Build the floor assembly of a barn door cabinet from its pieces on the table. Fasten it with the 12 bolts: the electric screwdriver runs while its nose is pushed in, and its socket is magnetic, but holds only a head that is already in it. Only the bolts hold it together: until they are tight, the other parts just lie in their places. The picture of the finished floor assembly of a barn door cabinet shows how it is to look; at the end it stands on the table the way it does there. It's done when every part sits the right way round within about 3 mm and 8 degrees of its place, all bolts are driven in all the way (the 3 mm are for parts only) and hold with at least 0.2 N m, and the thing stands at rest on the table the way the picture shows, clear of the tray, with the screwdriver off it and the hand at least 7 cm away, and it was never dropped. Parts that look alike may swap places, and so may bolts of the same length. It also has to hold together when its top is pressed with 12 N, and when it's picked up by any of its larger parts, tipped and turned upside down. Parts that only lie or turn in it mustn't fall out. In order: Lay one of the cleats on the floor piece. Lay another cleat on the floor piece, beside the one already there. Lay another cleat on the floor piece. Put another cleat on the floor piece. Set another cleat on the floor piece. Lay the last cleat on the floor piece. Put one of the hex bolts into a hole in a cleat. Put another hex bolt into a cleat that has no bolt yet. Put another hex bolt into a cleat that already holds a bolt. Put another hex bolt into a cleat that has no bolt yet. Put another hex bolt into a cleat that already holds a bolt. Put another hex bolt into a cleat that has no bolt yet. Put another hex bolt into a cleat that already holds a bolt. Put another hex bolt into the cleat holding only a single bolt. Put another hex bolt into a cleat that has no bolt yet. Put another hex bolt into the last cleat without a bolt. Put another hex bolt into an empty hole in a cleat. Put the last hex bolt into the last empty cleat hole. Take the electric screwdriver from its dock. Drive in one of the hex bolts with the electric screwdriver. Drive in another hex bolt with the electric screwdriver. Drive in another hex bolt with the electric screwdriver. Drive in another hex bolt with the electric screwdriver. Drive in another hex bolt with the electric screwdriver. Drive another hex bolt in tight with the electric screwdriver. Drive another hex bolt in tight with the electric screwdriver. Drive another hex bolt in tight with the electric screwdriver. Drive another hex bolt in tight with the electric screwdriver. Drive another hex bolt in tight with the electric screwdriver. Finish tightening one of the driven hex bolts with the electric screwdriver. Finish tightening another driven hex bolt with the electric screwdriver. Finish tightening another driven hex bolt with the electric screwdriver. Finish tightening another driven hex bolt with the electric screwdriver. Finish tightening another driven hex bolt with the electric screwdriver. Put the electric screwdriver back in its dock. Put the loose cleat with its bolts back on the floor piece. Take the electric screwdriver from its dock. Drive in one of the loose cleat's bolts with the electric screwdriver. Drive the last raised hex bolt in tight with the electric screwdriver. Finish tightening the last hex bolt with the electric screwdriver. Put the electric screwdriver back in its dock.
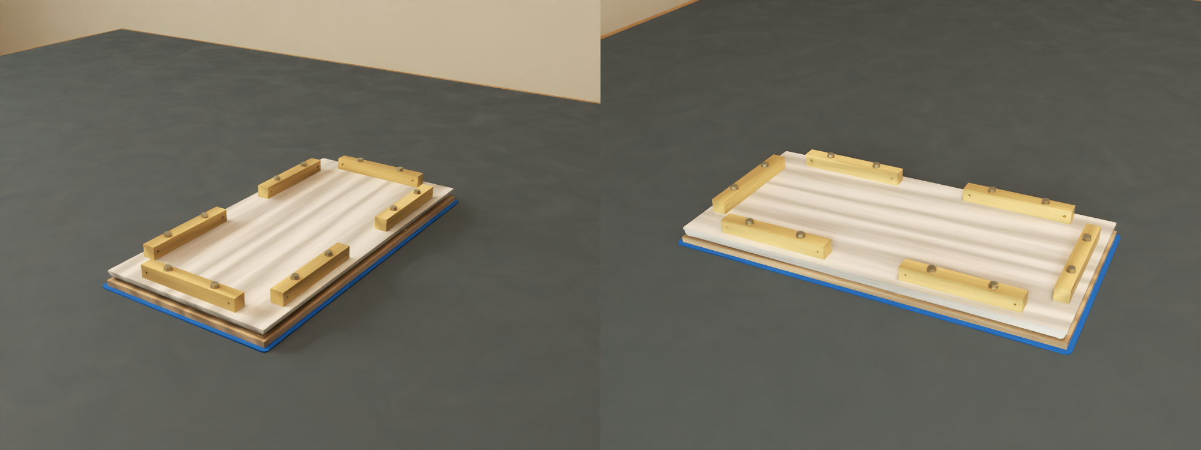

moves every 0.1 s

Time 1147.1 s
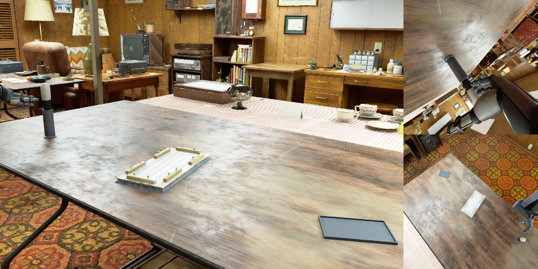C516 R349564591584516552446531578081t513490603i518589604m503588605r489585603e333474537

R496499503m500502500
R492499507
R483501515
R473504524e488509514
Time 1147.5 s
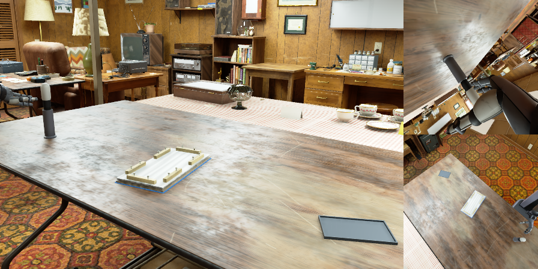C516 R347564592584516551446531578081t513490603i518589604m503590605r490590602e332475538

R464509531e493518518
R460513534e497524520
R463514531e503528519
R471512525e503524515
